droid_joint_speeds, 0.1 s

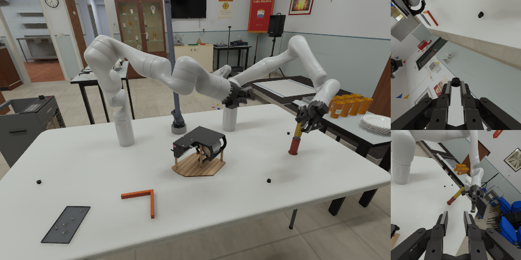R joints 6 52 -49 61 -29 62 124, 490 193 1140, -33 85 -42, 64 53 56, 31. L joints -80 59 -54 96 -35 56 75, 547 458 1011, 54 -79 -28, 47 57 -67, 16. Camera 1146 -181 1410, -85 22 -49, 25 97 -1

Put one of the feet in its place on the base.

[0.23, 0.35, -0.20, -0.09, -0.44, -0.49, 0.10, 0.64, -0.28, 0.15, -0.18, 0.32, -0.43, 0.10, 0.09, 1.00]
